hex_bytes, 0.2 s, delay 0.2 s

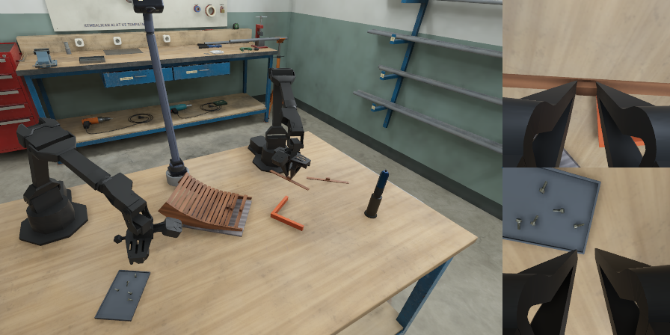R -292 679 548, -11 99 5, -23 -7 97, 17. L 180 661 962, -2 100 -1, 76 1 -65, 17. Camera 751, 2 54 84, 100 -4 0

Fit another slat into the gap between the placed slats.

8F56E18597F2879AD1BF85A979E7FC80C809ADFD0E
